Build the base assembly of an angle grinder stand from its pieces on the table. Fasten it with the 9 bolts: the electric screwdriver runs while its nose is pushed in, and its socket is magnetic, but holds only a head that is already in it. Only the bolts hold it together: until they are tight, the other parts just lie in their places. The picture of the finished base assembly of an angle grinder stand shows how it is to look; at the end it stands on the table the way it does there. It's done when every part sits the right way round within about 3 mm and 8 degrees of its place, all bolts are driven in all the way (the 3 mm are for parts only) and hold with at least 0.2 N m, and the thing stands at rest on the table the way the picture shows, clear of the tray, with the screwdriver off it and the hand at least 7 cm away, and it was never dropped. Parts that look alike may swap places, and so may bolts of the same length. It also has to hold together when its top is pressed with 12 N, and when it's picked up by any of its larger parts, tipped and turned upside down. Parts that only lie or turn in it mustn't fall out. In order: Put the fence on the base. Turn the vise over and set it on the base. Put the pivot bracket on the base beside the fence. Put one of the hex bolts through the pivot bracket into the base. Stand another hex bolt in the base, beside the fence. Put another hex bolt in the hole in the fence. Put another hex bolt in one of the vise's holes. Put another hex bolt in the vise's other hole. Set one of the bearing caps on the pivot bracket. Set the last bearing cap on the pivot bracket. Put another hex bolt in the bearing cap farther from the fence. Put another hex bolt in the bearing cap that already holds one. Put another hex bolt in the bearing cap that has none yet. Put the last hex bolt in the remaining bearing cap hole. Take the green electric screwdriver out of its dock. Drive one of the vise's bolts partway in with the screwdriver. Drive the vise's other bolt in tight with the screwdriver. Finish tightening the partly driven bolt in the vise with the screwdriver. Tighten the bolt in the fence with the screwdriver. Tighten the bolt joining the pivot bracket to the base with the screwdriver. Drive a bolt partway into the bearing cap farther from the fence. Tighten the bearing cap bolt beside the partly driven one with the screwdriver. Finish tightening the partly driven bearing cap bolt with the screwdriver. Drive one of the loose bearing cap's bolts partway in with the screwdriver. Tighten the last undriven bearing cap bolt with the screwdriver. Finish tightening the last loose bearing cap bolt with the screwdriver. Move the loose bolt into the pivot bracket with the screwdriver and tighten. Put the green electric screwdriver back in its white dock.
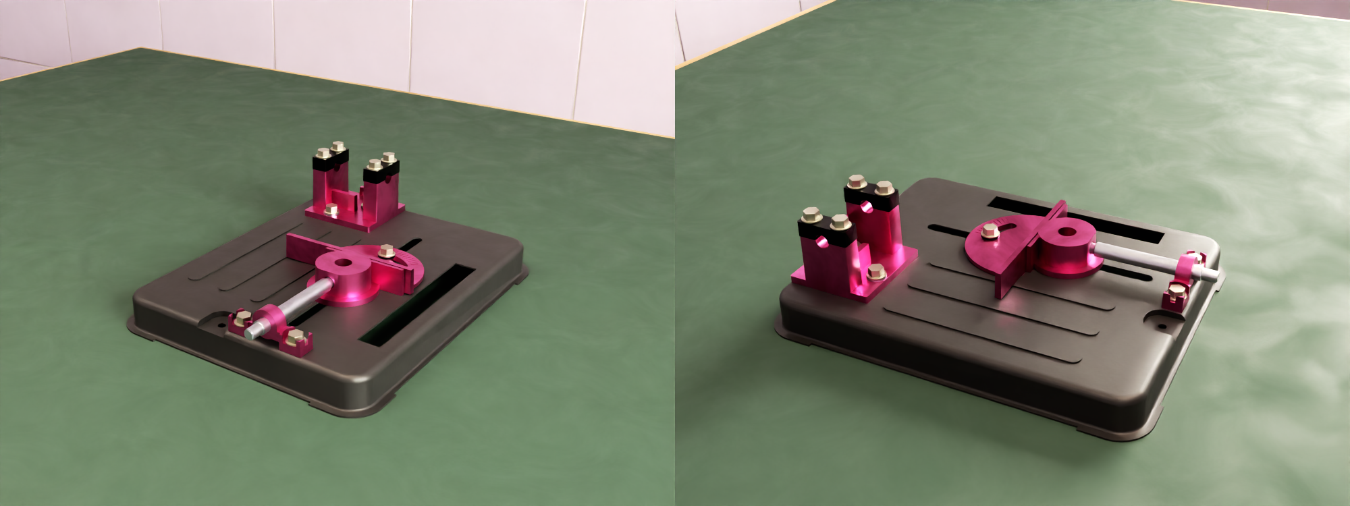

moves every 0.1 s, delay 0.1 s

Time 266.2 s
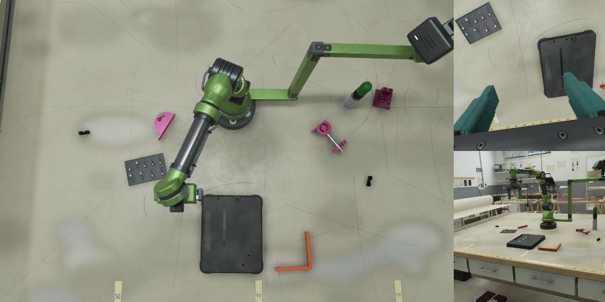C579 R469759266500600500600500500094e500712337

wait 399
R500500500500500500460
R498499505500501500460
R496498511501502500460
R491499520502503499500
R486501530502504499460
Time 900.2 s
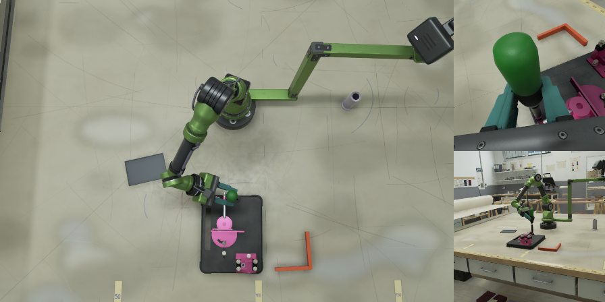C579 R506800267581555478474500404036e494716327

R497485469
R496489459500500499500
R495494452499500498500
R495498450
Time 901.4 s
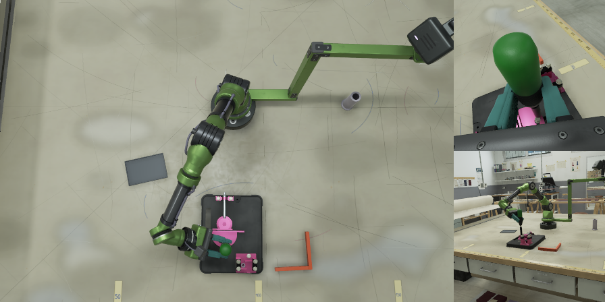C579 R502796227582553478474499403036e488734303

hold
hold
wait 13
R499499500
R497503502500500501500
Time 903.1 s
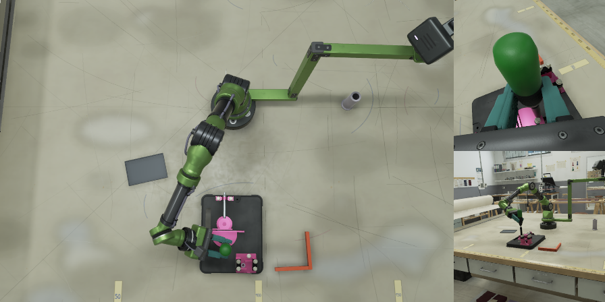C579 R502796227582552478474500403036e488734303

R496506504
R497508503
R499510501
R500512500
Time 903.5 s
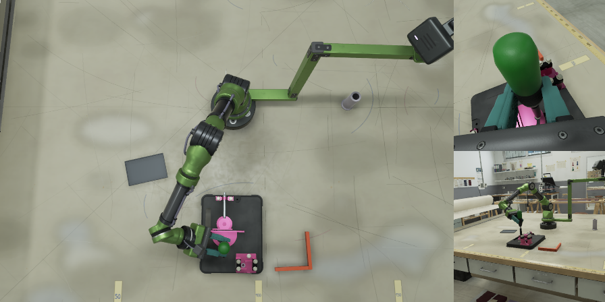C579 R501799228582553478474499403036e487734302

R500511500
R499510501
hold
R500507501
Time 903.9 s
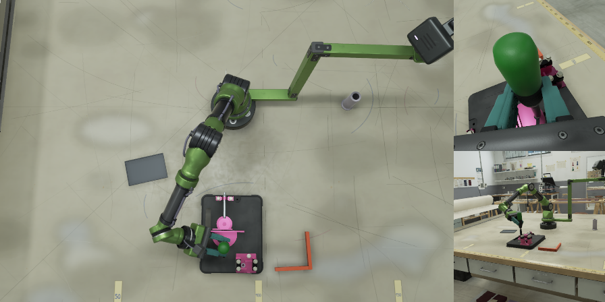C579 R501801228582552477474500404036e487736302

hold
hold
hold
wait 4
R500506502501500502500
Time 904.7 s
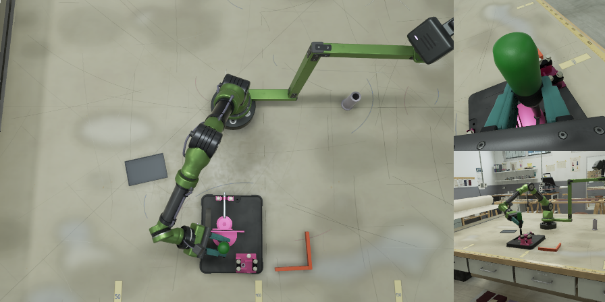C579 R501801228582552477474500404036e487736302

R500507503501500503500
R500507505501499503500
R499507505502499503500
R500507504
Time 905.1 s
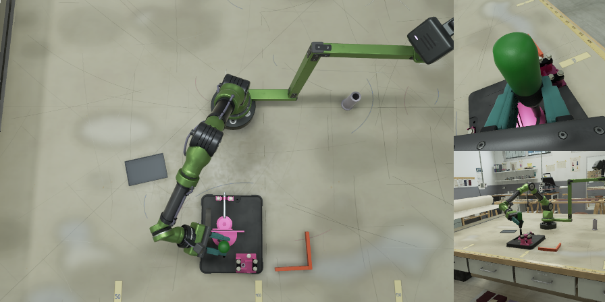C579 R501801229581554478474499403036e487735302

R499507503
R498508502
hold
hold
R499508502
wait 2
Re494500503
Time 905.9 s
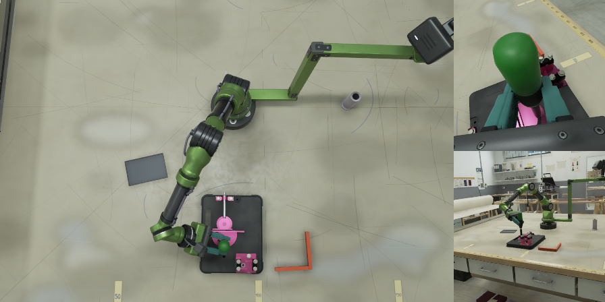C579 R501801229582553478474499403036e487735302

hold
hold
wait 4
R498509502
hold
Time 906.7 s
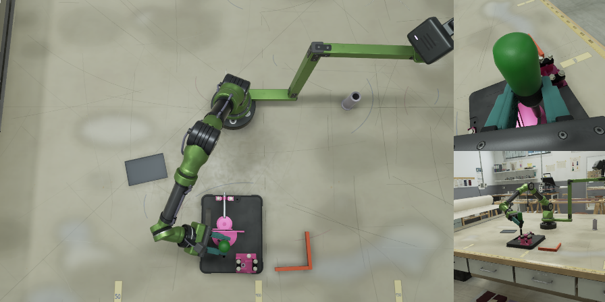C579 R501801229581553478474499403036e485734303

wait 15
R499507502
R499503502
R499498502
R499494501
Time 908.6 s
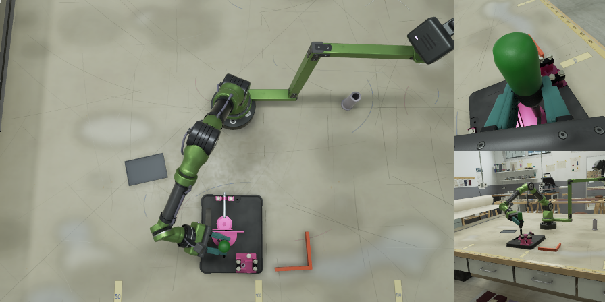C579 R501801229581554478474499403036e486734304

R501491500
R503488498500500500500
R504490497499500498500
R503495498
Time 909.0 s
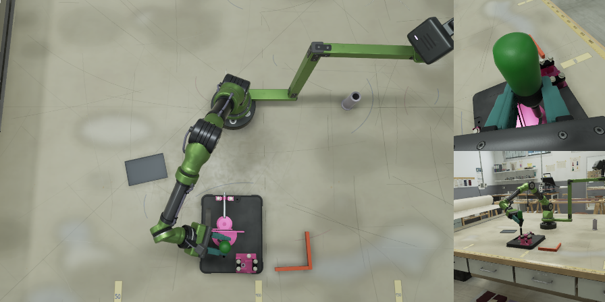C579 R501797229581555479474500403036e487733304

R502498498
R502500499500500499500
hold
hold
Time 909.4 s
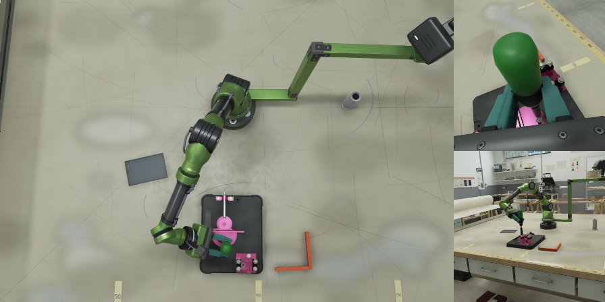C579 R503797228581554478474500403036e487733304

hold
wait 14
R497502500
R494506500
R494509500
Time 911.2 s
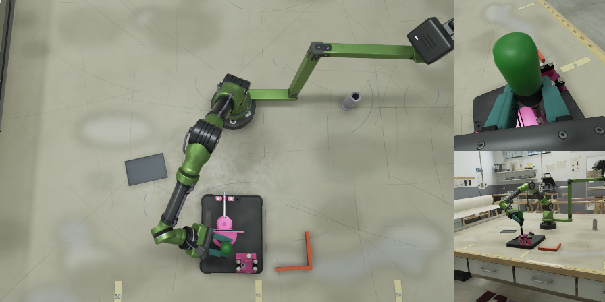C579 R502798228582554478474500403036e486734304

R497510499
R499510499
R500509500
R500508501500500500500
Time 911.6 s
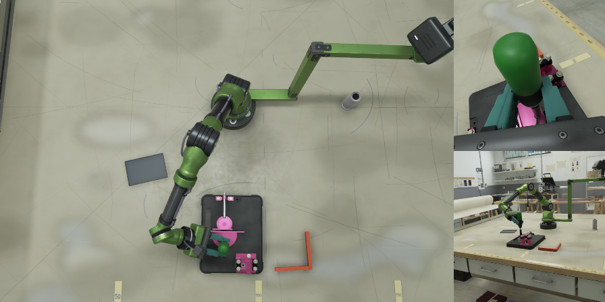C579 R500801228582553478474500403036e485736302

hold
hold
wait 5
R501506502500500501500
R501506503500500502500
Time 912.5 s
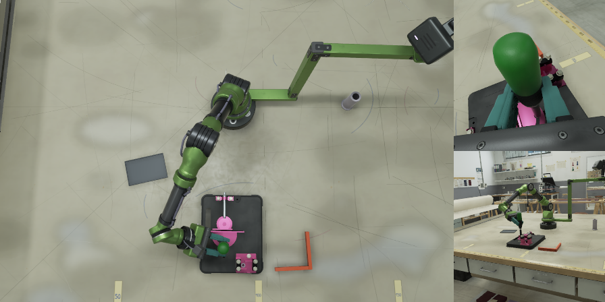C579 R500802228582553478474500403036e485736302

R501506504
R500506505502500503500
hold
hold
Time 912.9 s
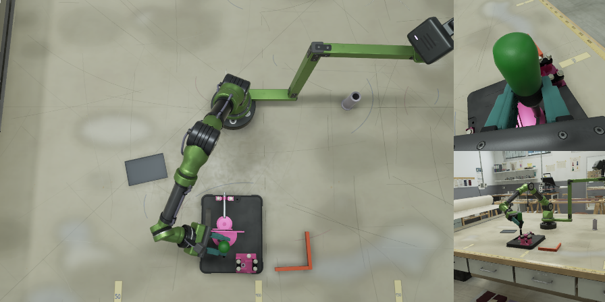C579 R501802229581554477474498404036e486734303

R499507503
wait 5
Re496501500
hold
hold
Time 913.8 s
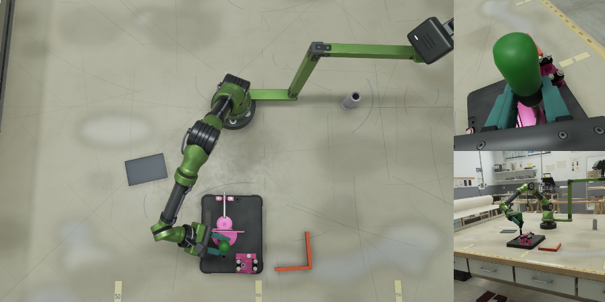C579 R501802229581554477474498404036e485734304

hold
hold
hold
R499508503
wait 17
R499506503
R499504503
R499500503
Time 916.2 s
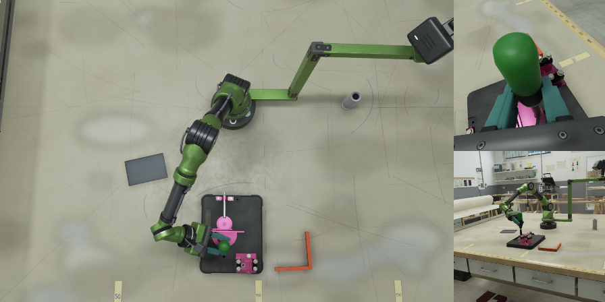C579 R501802229581554477474498404036e485734304

R499496504
R500492503
R502488501502499500500
R503488498500499499500
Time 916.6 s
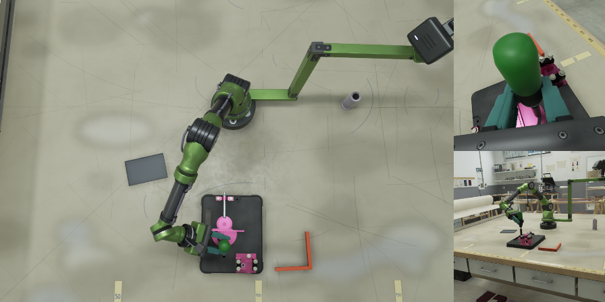C579 R501799230580556478474500403036e485733305

R503492497499500498500
R502495497
R501498497
R501500498500500499500
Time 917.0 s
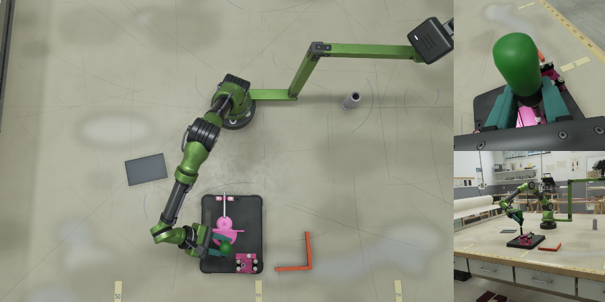C579 R502796228581554478474500403036e486733305

hold
hold
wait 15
R499500501
R495504503
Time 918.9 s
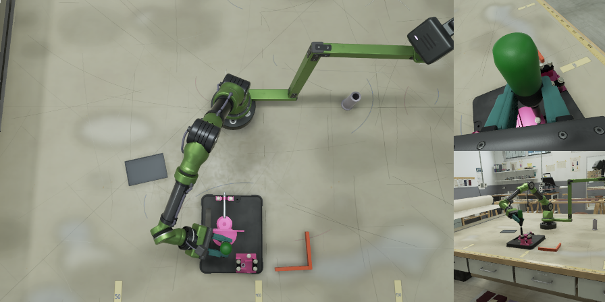C579 R502797228582554478474500403036e486733305

R493509504
R496511503
R499510501
R500510500
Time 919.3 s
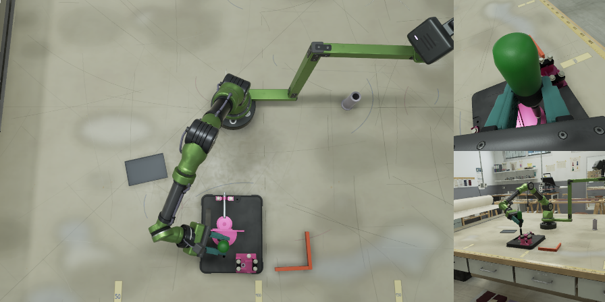C579 R500800230582553478474500403036e484734304

R500511500
R501507500
hold
hold
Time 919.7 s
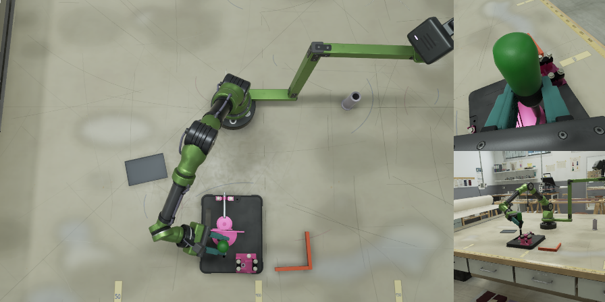C579 R500802229582553478474500403036e484735304

R499504500
R499505500
hold
hold
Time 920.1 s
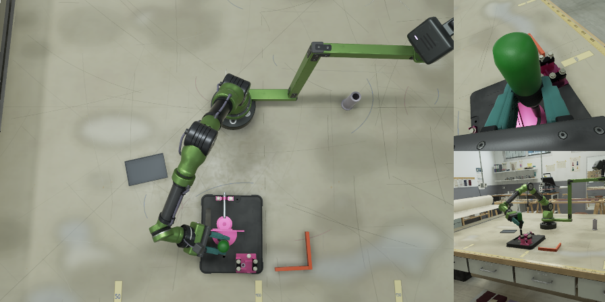C579 R500803229582553479474501403036e484735303

R500505500
R500505500499500502500
R500505501500500503500
R500506501
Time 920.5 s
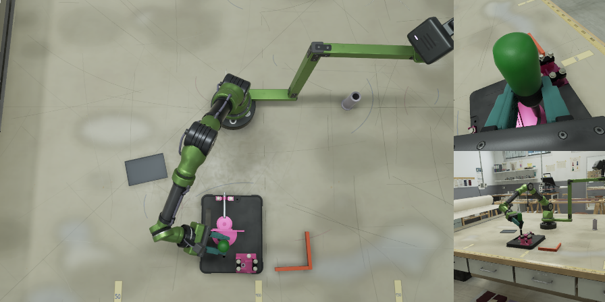C579 R501803230582553479474500403036e484735303

R499506501500500503500
R499506501
hold
hold
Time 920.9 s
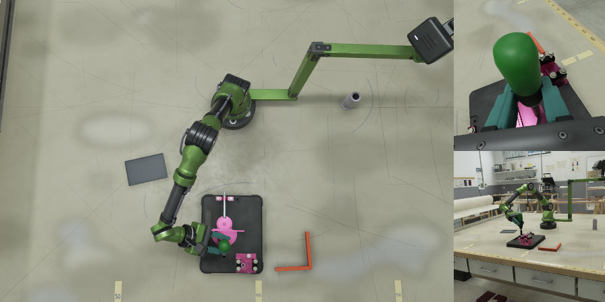C579 R501803230581554479475500403036e484735303

R498506501
hold
hold
hold
